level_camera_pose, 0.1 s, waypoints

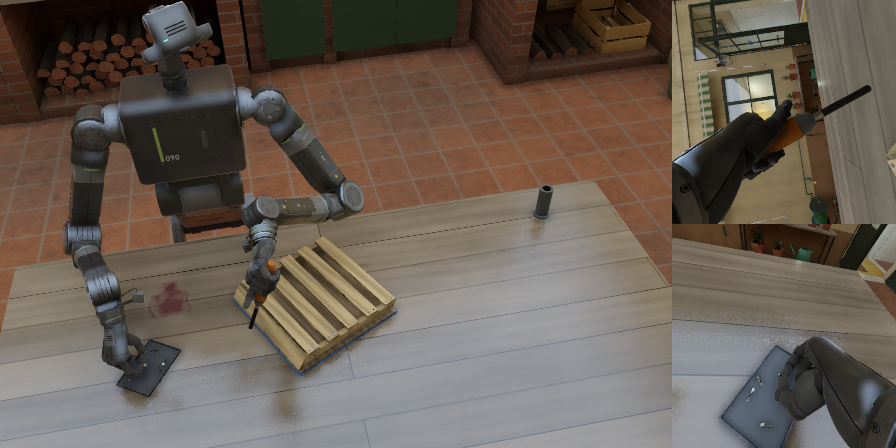R -536 1389 992, 40 91 6, -18 15 -97, 0, tips 18 41 106, 19 53 107, 7 45 63, -10 43 56, -22 41 51. L -176 1180 1019, 63 48 -61, 60 19 77, 0, tips 66 -96 78, 22 -30 72, 6 -28 61, -11 -27 54, -28 -40 69. Base. Camera 1415, -3 68 73, 100 4 0
R366847498540591506482515403000t500500500i500500500m500500500r500500500l500500500 L456795505563548439560519577000t500500500i500500500m500500500r500500500l500500500 B500500500

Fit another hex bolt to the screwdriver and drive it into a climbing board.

R368847501570570512509509401001t501505498i500495497r501499501 L435799504549553431563534570000t499501502i500501495m500498498r500499496l500499499
